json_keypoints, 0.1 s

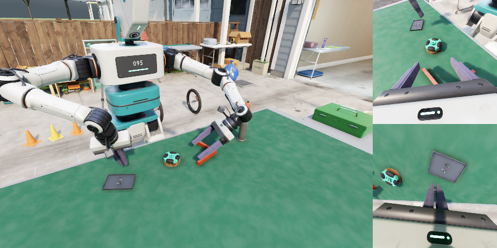R 401 -209 66, -27 26 -93, -40 -90 -14, 6. L 494 105 55, -32 -70 -64, -91 42 0, 103. Base. Camera 1038 -371 583, -70 53 -48, 59 81 2
{"right": {"points": [432.5, -240.7, 177.0, 405.9, -197.2, 67.6, 395.4, -220.8, 63.8]}, "left": {"points": [532.6, 188.6, 132.0, 438.2, 131.2, 54.7, 549.9, 79.0, 55.2]}, "base": [0.0, 0.0, 0.000]}

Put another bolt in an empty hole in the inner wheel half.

{"right": {"points": [437.8, -235.9, 173.5, 402.9, -178.0, 73.4, 398.4, -202.4, 64.4]}, "left": {"points": [532.7, 188.7, 131.9, 438.2, 131.2, 54.7, 550.0, 79.1, 55.2]}}
